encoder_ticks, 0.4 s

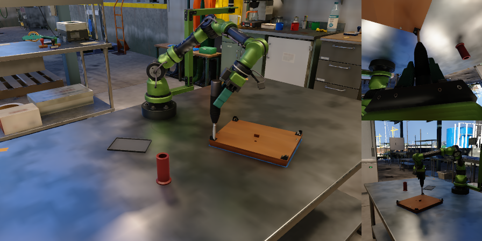R joints -43 50 -62 78 -130 -112 -29, 412 -26 182, -37 -41 -83, 75 -66 -1, 39. Camera 1079 -730 534, -71 57 -40, 63 78 -2
1564,2612,1341,2930,564,773,1720,39

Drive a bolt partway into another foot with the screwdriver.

1546,2601,1332,2944,541,795,1692,30
